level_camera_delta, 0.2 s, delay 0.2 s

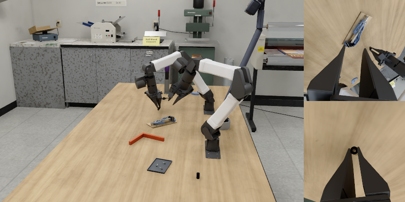R 42 631 1904, 18 96 21, -89 25 -39, 12. L 102 494 1578, -28 83 49, -68 -53 50, 30. Camera 693, 0 30 95, 100 0 0

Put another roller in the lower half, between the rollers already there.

R544488449452493478490 L500500500
